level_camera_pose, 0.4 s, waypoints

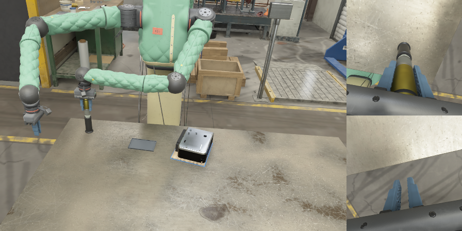R -625 869 1239, 0 100 0, -5 0 -100, 14. L -452 881 1515, 0 100 -1, -100 0 5, 33. Base. Camera 1041, 3 51 86, 100 -5 0
R344717560500600500495500400014 L387720629500600499400500505033 B500500500

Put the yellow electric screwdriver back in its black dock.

L387721629500600500400500505060
